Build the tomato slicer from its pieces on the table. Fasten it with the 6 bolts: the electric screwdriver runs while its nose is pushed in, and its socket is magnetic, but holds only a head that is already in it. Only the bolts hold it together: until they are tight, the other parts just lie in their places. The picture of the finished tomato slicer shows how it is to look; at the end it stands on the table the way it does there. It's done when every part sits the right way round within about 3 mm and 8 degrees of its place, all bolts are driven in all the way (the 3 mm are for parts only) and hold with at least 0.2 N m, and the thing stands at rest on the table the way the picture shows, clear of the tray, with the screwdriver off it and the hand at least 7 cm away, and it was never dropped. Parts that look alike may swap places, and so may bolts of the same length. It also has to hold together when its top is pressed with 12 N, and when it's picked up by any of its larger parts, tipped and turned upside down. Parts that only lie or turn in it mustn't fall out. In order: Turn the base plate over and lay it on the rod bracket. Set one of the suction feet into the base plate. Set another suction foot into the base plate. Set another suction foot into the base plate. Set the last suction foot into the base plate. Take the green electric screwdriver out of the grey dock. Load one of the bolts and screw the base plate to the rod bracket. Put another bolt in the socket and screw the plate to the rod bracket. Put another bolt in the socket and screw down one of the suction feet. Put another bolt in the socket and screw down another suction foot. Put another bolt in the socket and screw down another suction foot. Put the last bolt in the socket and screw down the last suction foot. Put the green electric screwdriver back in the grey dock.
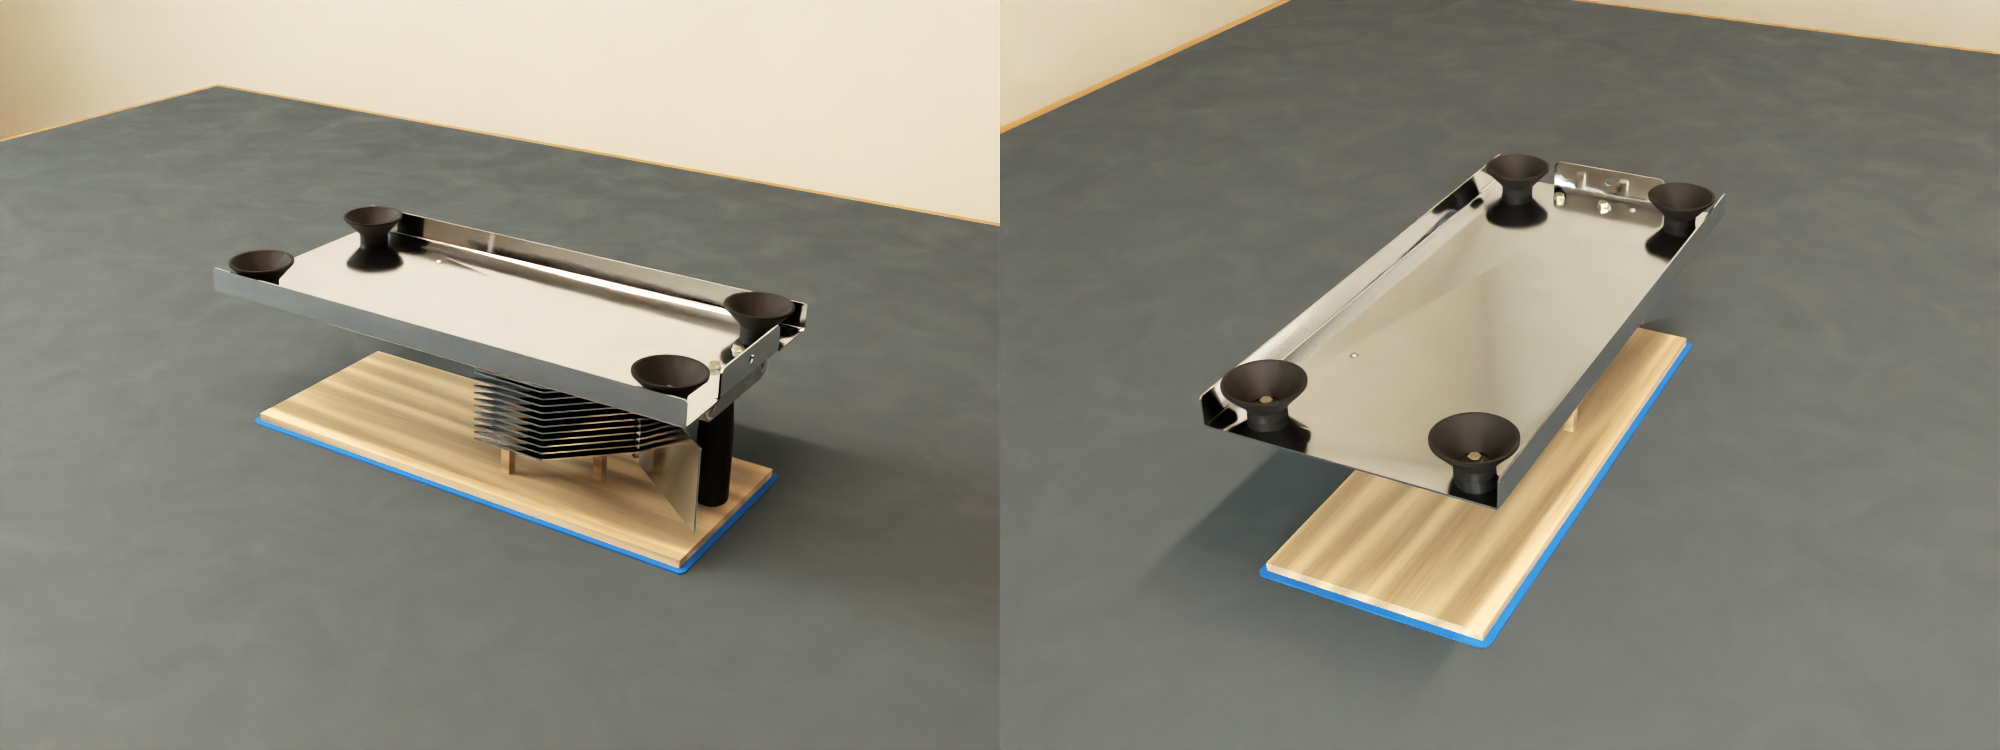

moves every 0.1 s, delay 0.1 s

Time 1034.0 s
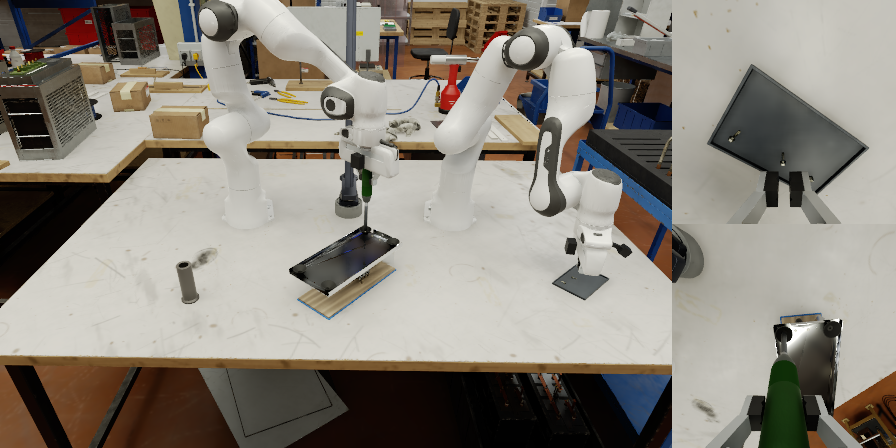C530 R523632542500600500567500426031e429532599 L676687513504600498472499404009e635545568

R499501501
hold
R500501500
hold
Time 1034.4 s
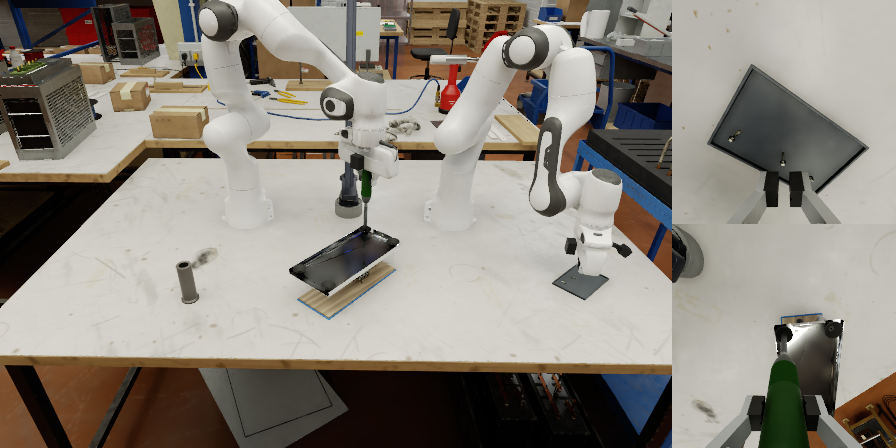C530 R522632543500600500567500426031e429532599 L676687513504600498472499404009e635545568

R500501500
R500502500
hold
R500503500
R500503500
R500499500
hold
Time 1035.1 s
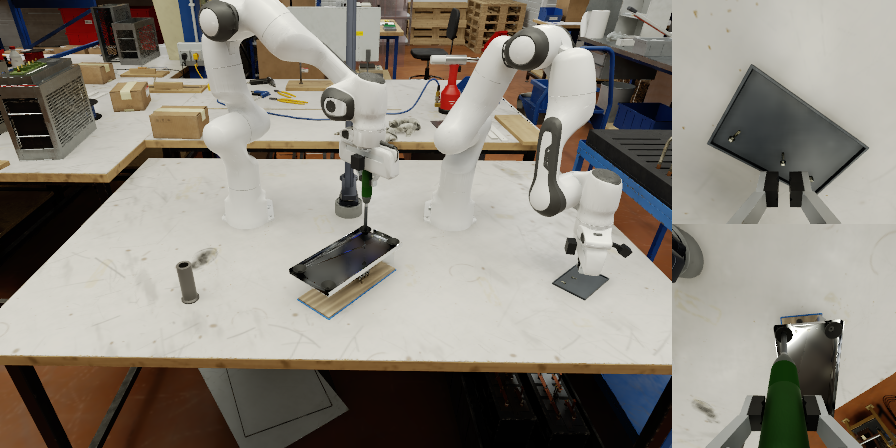C530 R523632542500600500567500426031e429532599 L676687513504600498472499404009e635545568

hold
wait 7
R500500499
hold
R501500500
